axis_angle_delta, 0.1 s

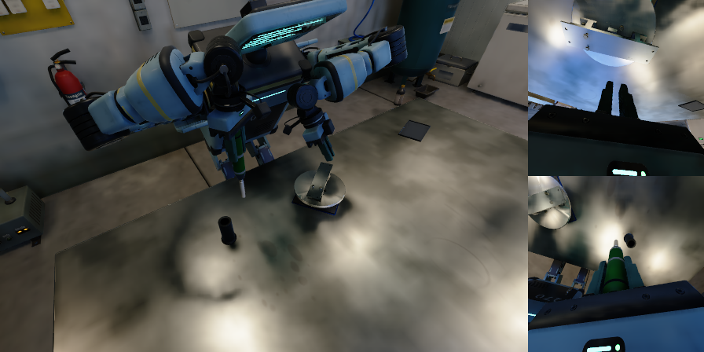R 438 -233 311, 0 -1 -100, 56 -83 0, 29. L 445 71 168, 39 28 -88, -57 82 1, 12. Base. Camera 894 -411 674, -65 35 -68, 52 85 -5

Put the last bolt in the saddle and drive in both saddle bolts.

right position: 1.0 5.0 0.5; rotation: 0.07 0.00 -1.00 4.5; gripper: 0.0
left position: -0.4 4.4 2.4; rotation: -0.57 0.82 -0.02 3.9
